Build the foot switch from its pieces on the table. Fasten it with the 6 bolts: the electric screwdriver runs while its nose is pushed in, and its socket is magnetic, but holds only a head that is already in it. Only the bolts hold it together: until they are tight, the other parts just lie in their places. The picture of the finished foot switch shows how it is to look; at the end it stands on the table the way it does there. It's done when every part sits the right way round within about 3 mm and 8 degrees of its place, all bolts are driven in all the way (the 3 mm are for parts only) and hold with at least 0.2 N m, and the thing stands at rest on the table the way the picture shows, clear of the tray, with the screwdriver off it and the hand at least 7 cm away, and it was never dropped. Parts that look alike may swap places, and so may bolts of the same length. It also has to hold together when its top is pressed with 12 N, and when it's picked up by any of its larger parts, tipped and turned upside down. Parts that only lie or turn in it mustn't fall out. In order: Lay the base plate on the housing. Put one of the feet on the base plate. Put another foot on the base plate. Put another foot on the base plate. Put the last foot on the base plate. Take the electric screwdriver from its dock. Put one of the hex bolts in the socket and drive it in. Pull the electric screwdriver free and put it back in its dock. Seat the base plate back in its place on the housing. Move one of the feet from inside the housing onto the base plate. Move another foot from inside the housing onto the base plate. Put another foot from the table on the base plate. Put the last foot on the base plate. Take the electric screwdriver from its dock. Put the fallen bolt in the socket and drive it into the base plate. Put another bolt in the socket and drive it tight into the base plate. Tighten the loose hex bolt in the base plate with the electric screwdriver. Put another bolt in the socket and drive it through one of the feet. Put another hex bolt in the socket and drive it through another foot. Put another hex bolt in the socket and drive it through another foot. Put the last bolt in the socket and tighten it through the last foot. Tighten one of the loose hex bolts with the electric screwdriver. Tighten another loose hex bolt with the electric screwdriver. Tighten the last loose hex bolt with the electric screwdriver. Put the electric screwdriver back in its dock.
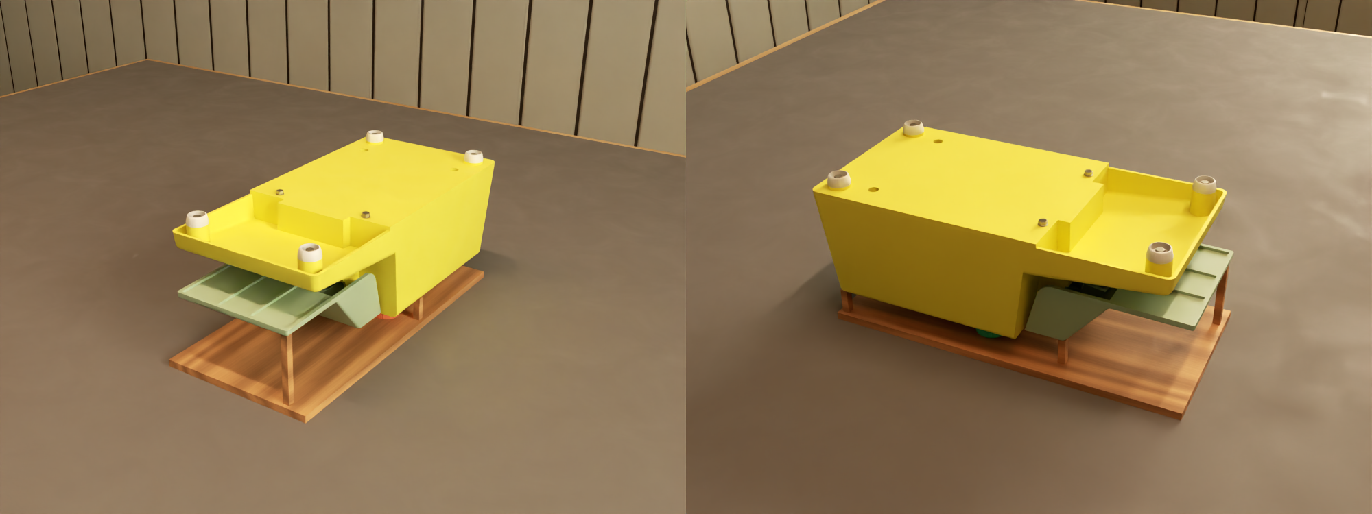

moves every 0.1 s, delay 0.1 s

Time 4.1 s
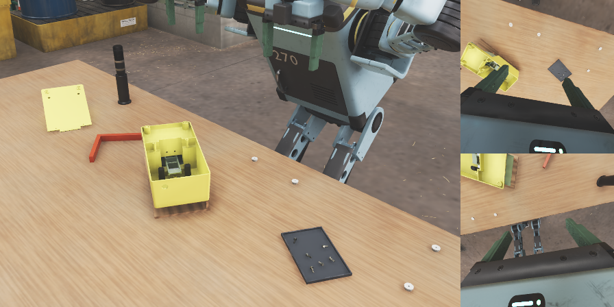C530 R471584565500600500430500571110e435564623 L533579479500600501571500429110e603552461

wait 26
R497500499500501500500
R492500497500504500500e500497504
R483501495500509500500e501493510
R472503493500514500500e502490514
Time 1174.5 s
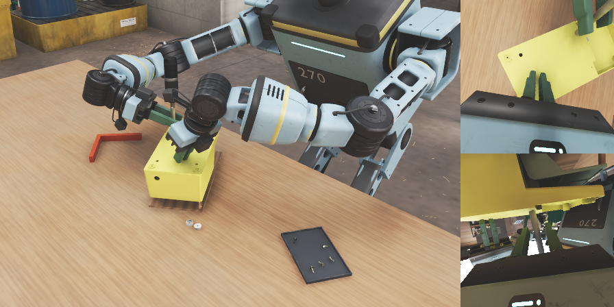C530 R470627506592536485513509599032e456612581 L473635475464586536571500570008e568603452

hold
hold
hold
hold
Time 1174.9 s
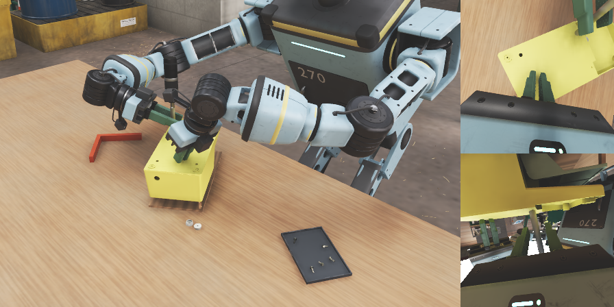C530 R470627506592536485513509599032e456612581 L473635475464586536571500570008e568603452

hold
hold
hold
hold
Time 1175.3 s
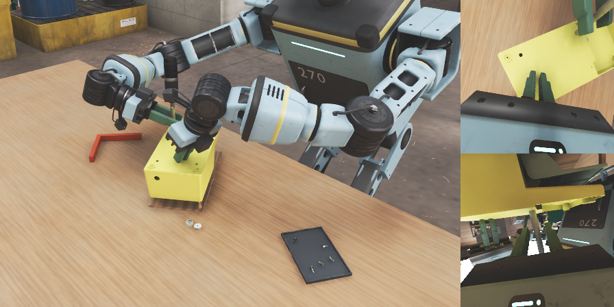C530 R470627506592536485513509599032e456612581 L473635475464586536571500570008e568603452

hold
hold
hold
hold
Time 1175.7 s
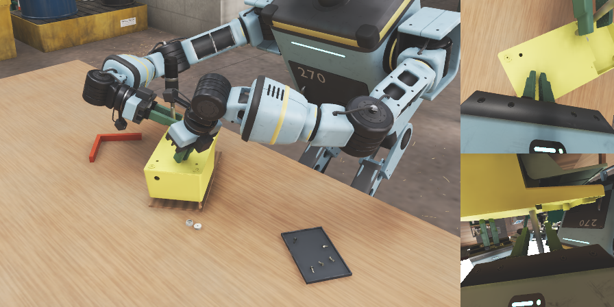C530 R470627506592536485513509599032e456612581 L473635475464586536571500570008e568603452

hold
hold
hold
hold
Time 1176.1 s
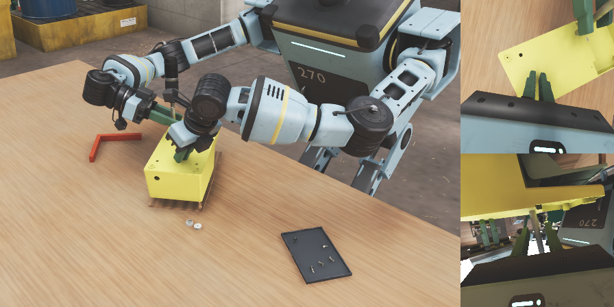C530 R470627506592536485513509599032e456612581 L473635475464586536571500570008e568603452

hold
hold
hold
hold
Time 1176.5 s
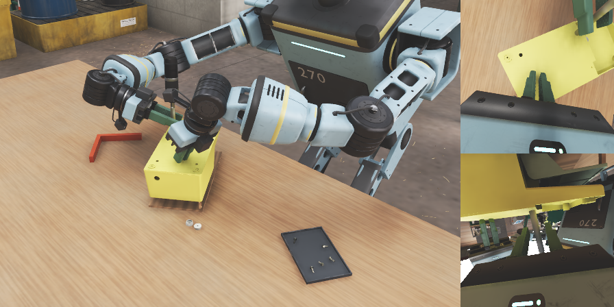C530 R470627506592536485513509599032e456612581 L473635475464586536571500570008e568603452

hold
hold
hold
hold
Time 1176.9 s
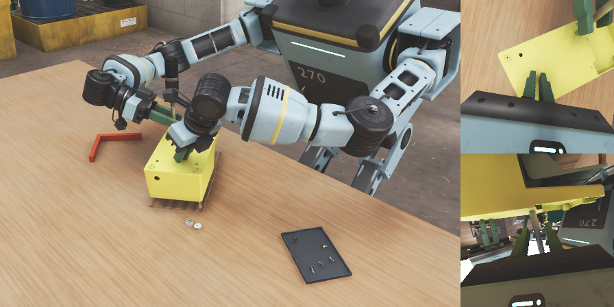C530 R470627506592536485513509599032e456612581 L473635475464586536571500570008e568603452

hold
hold
hold
hold
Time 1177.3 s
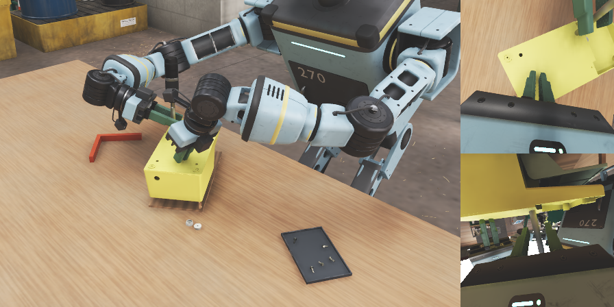C530 R470627506592536485513509599032e456612581 L473635475464586536571500570008e568603452

hold
hold
hold
hold
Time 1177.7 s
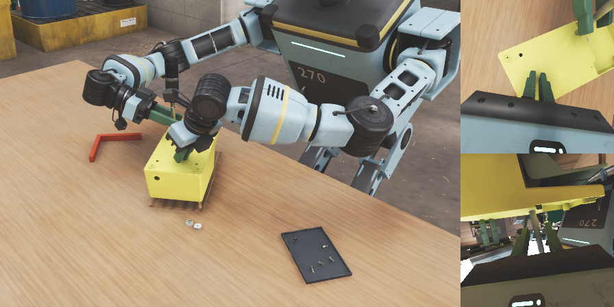C530 R470627506592536485513509599032e456612581 L473635475464586536571500570008e568603452

hold
R500501499500503500500
R500500499500507499500
R500500498499511499500
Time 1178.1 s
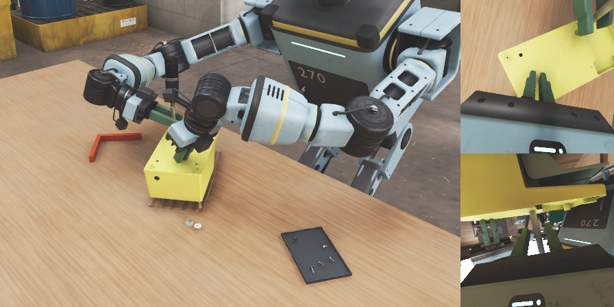C530 R471627506591536482516509598032e456612582 L473635475464586536571500570008e568603452

R500501497499514499500
R500500497499516498500
R499500497499517498500
R499500497500517498500
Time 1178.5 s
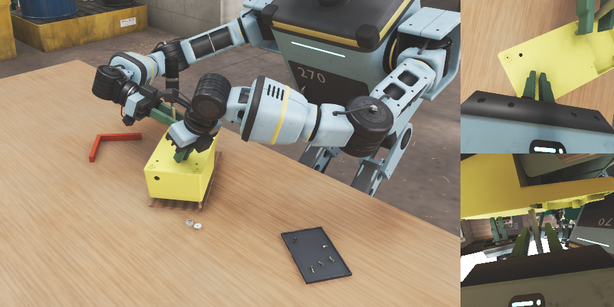C530 R471627505586534462537510592032e455616594 L473635475464586536571500570008e568603452

R498500497500517498500
R497501497500516498500
R497501497500516498500
R497500497500516498500e501498527
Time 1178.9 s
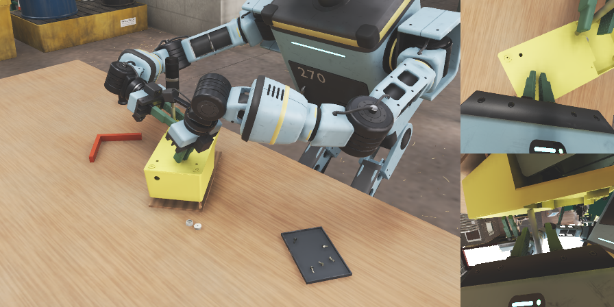C530 R471627504575532442559509581032e455618606 L473635475464586536571500570008e568603452

R497501497500516498500
R497501497500517498500
R497501498500517498500
R496501498500516498500
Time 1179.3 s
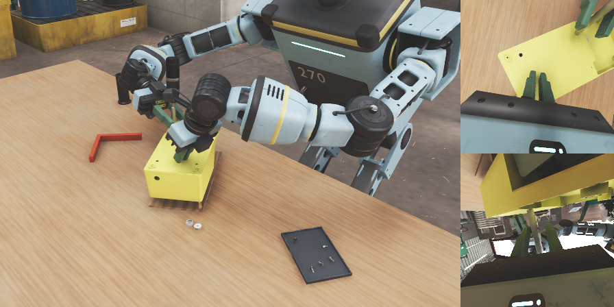C530 R470626503559530425577508563032e456617617 L473635475464586536571500570008e568603452

R496501498500516498500
R496501498500516498500
R496501498500516498500
R496501498500516498500
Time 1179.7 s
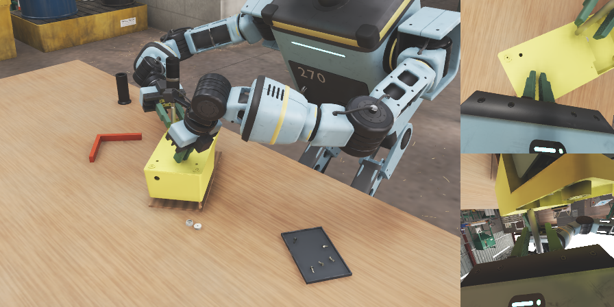C530 R469626502540528413590505543032e457615625 L473635475464586536571500570008e568603452

R496501498500516499500
R497501498500513499500e496479506
R498500499500509499500
R497501500501508499500
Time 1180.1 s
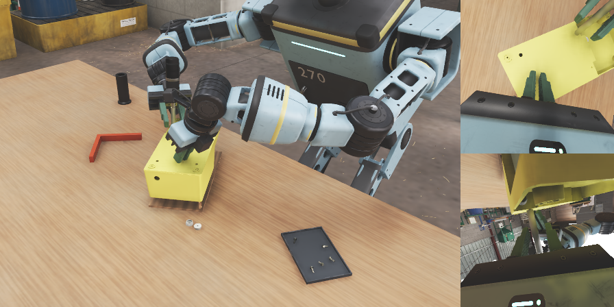C530 R468626502521527406597504523032e456608630 L473635475464586536571500570008e568603452

R498502499501507499500
R499501499500507498500
R498501499500508498500
R497501499500509499500e505518502
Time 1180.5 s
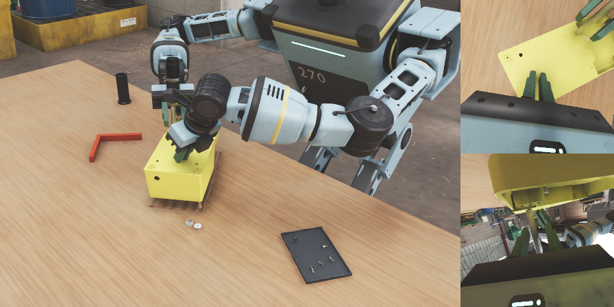C530 R468626502512527405599502513032e456605631 L473635475464586536571500570008e568603452

R496501499500509499500
R497500499500509499500
R497501499500507499500
R497501499500504499500
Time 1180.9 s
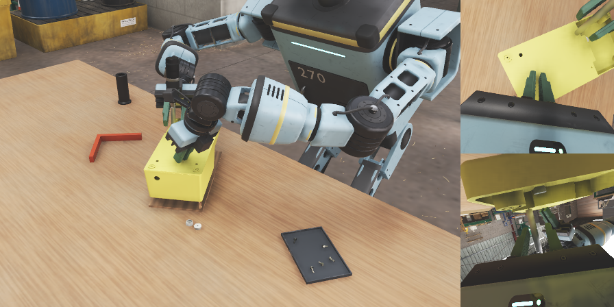C530 R467626502500527404600501500032e458613631 L473635475464586536571500570008e568603452

hold
hold
hold
hold
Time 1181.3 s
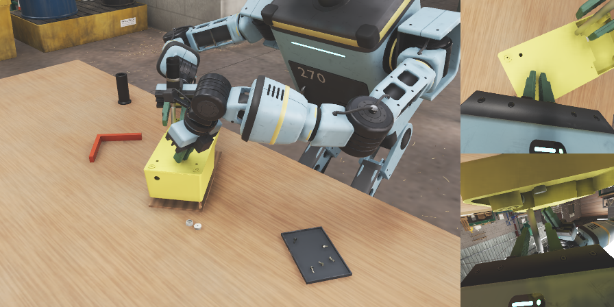C530 R467626502498527404600500498032e459615631 L473635475464586536571500570008e568603452

hold
hold
hold
hold
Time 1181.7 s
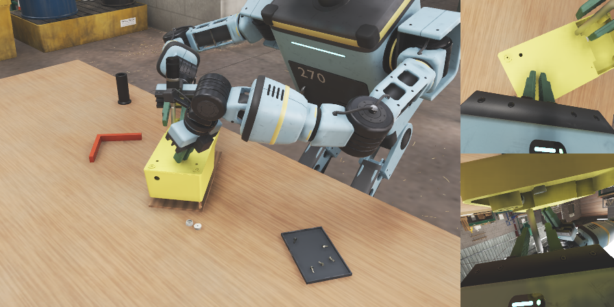C530 R467626502498527404600500498032e459615631 L473635475464586536571500570008e568603452

hold
hold
hold
hold
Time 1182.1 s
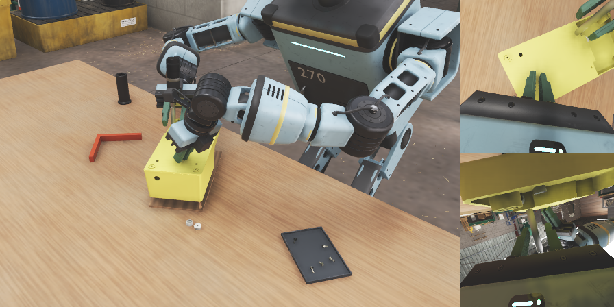C530 R467626502498527404600500498032e459615631 L473635475464586536571500570008e568603452

hold
hold
hold
hold
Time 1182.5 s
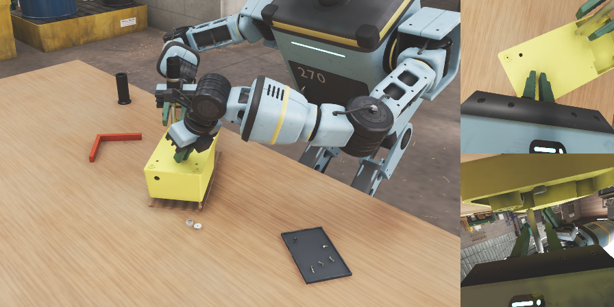C530 R467626502498527404600500498032e459615631 L473635475464586536571500570008e568603452

hold
hold
hold
hold
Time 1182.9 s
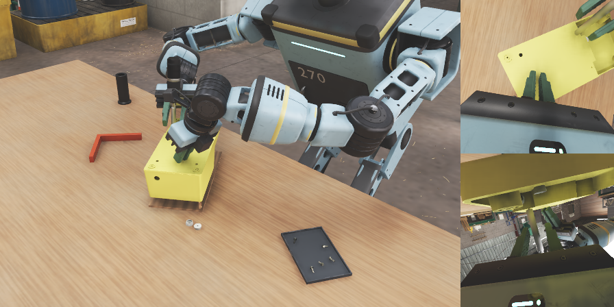C530 R467626502498527404600500498032e459615631 L473635475464586536571500570008e568603452

hold
hold
hold
hold
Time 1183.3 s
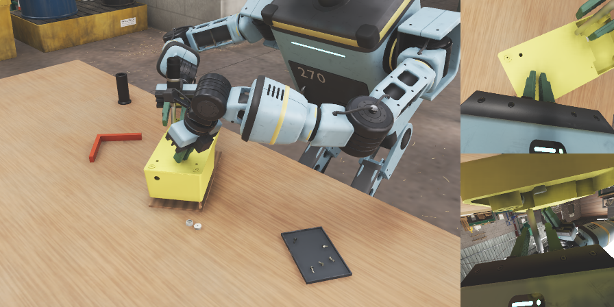C530 R467626502498527404600500498032e459615631 L473635475464586536571500570008e568603452

hold
hold
hold
hold
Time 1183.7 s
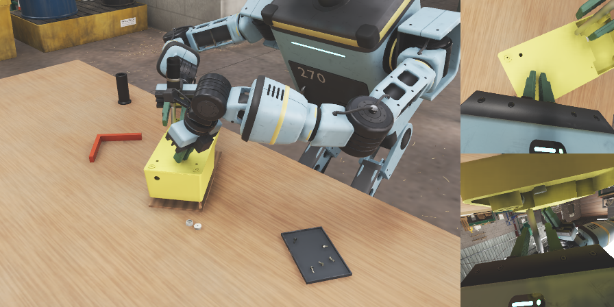C530 R467626502498527404600500498032e459615631 L473635475464586536571500570008e568603452

hold
hold
hold
hold
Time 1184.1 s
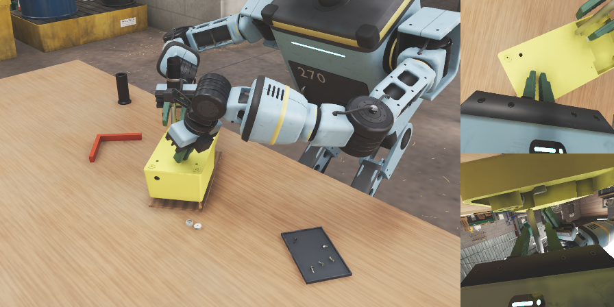C530 R467626502498527404600500498032e459615631 L473635475464586536571500570008e568603452

R499501499500500502500
R498502499501500504468
hold
R498501499
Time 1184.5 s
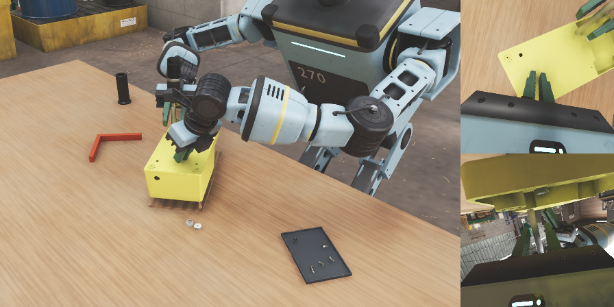C530 R466626502497528404600504498022e459615631 L473635475464586536571500570008e568603452

hold
R500501499500500500500
hold
hold
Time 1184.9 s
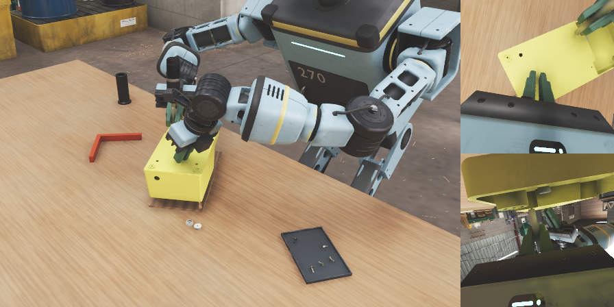C530 R466626501496527404600505498011e459615631 L473635475464586536571500570008e568603452

hold
hold
hold
hold
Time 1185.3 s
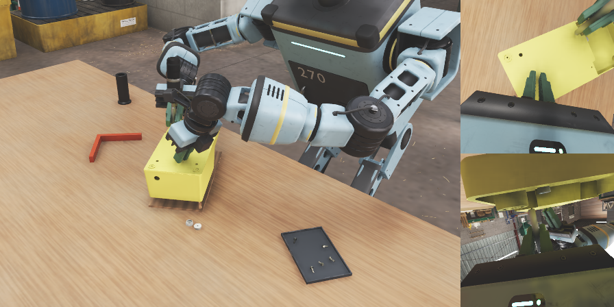C530 R466626501497527404600505498011e459615631 L473635475464586536571500570008e568603452

R501502500501498499500
R502502500501492499500
R503502501501487499500
R503503501501488499500
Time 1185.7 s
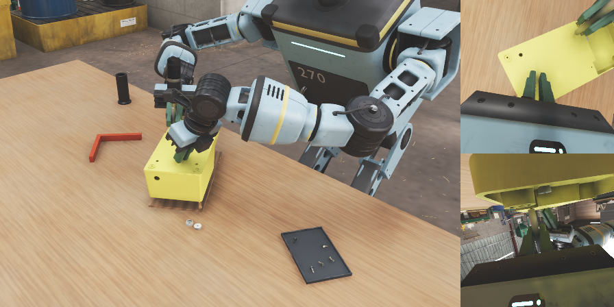C530 R467626501504527404600505506011e458612631 L473635475464586536571500570008e568603452

R503503501501492499500
R500502501501494499500 L500512500
R499503501502495499500
R499504501502495499500e499493499
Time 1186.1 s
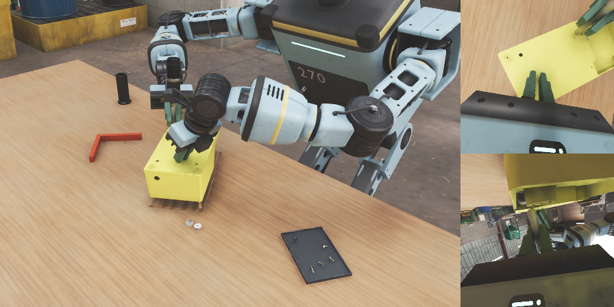C530 R467626501516527405598505518011e455601630 L473635475464586536571500570008e568603452

R500503501501493499500e499498499
R500503501501489500500 L500513500
R501503502501485500500
R501502502501483499500
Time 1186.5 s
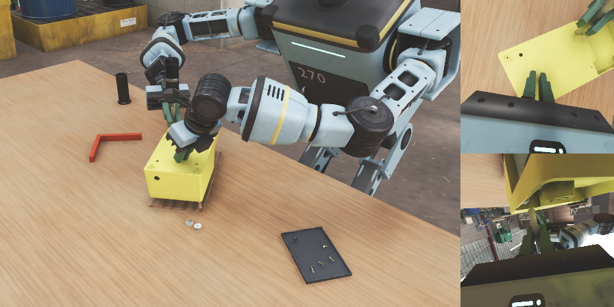C530 R468626501528528408595505530011e454602629 L473635475464586536571500570008e568604452

R501502502501482499500
R500502502501482500500
R500502502501482500500
R500503502501483500500
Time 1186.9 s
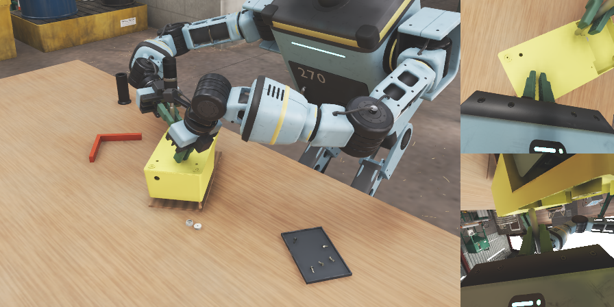C530 R468626502551528419584504555011e454609623 L473635475464586536571500570008e568604452

R500502501500483501500
R500502501500482500500
R499502501501482500500e497499473
R499502502501483501500
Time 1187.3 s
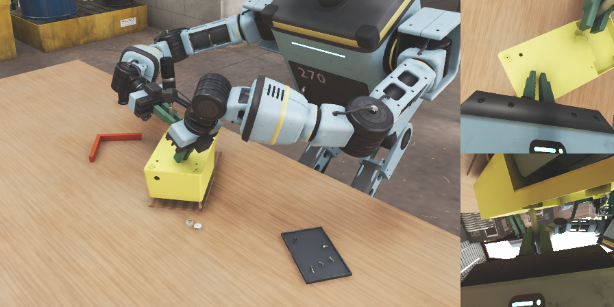C530 R469626503571528436566504575011e453612613 L473635475464586536571500570008e568603452

R499502502500483500500
R499502502500483500500
R498502502501483501500
R498502501501483501500
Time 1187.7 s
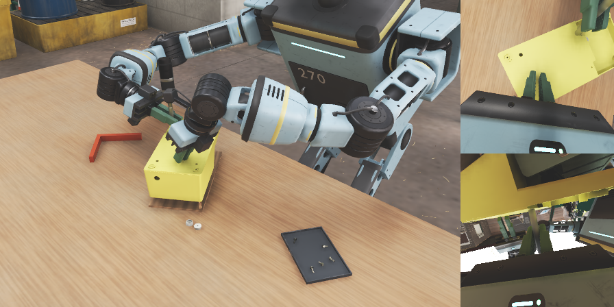C530 R470626504585528456545504589011e453612601 L473635475464586536571500570008e568604452

R498502501501482500500
R498502501500483501500
R498502502500484501500
R498501501500490500500
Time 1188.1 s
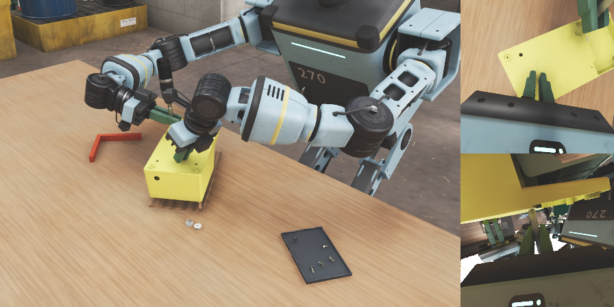C530 R470627505594529480519504598011e455610585 L473635475464586536571500570008e568604452

hold
R498501499
hold
hold
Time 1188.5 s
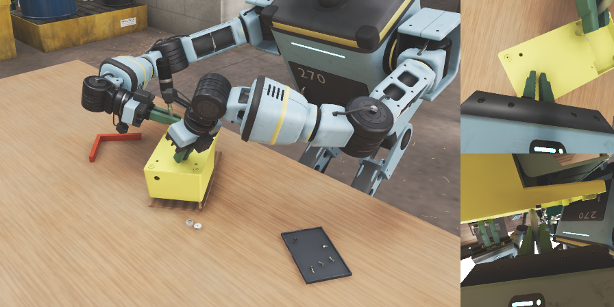C530 R470627506595528486513504599011e456609580 L473635475464586536571500570008e568604452

hold
hold
R497501499
hold
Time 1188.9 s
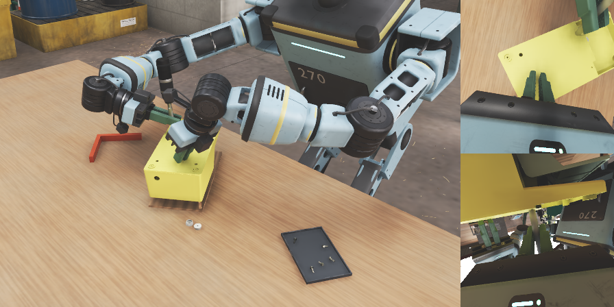C530 R470627506595528486513504599011e456609580 L473635475464586536571500570008e568604452

hold
hold
hold
hold
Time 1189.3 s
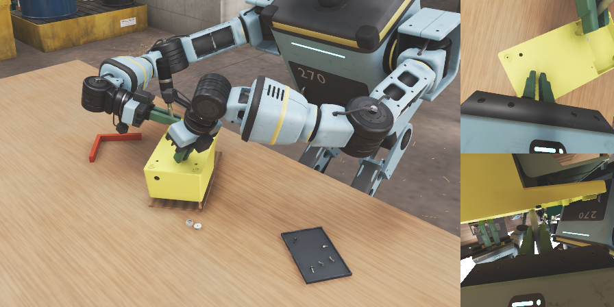C530 R470627506595528487513503599011e456609580 L473635475464586536571500570008e568604452

hold
hold
R497501499500500501521
hold
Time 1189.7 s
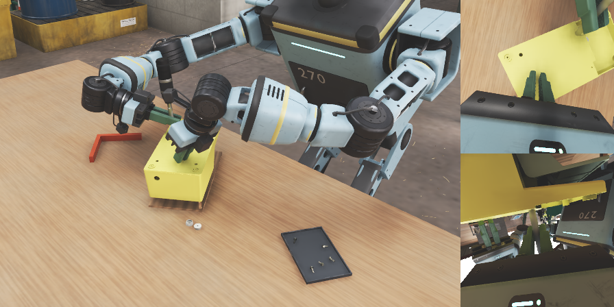C530 R470627506595528486513504599011e456609580 L473635475464586536571500570008e568604452

R499501499500500500500
R500501499
hold
hold
